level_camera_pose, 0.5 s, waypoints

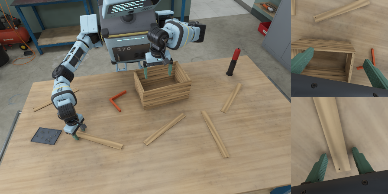R -420 916 589, 0 100 0, -33 1 -94, 54. L 35 618 739, 0 100 0, -99 0 -15, 110. Base. Camera 931, -3 73 69, 100 4 0
R395729397500600500467501406054 L509655435500600500401500485110 B500500500

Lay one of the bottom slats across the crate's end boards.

R395729397500600500466500406008
